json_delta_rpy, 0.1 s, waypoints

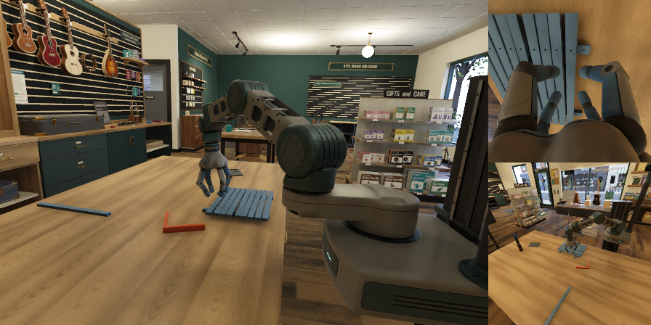R 539 -359 70, -12 1 -99, 70 -71 -9, 54, tips 0 -37 158, 36 0 158, 0 36 158, -37 0 158. Base. Camera 277 583 398, 16 -96 -21, -99 -17 4

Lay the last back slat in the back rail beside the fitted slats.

{"arm": {"position": {"x": 0.7, "y": 7.8, "z": 28.0}, "rotation": {"roll": -0.8, "pitch": -5.7, "yaw": 0.1}, "grip": 0.35, "thumb": {"thumb_x": 0.0, "thumb_y": -0.9, "thumb_z": 0.0}, "index": {"index_x": 1.5, "index_y": 0.0, "index_z": -0.1}, "middle": {"middle_x": 0.0, "middle_y": 1.5, "middle_z": -0.1}, "ring": {"ring_x": -1.2, "ring_y": 0.0, "ring_z": -0.1}}, "base": {"forward": 0.1, "left": 0.0, "turn_left": 0.0}}
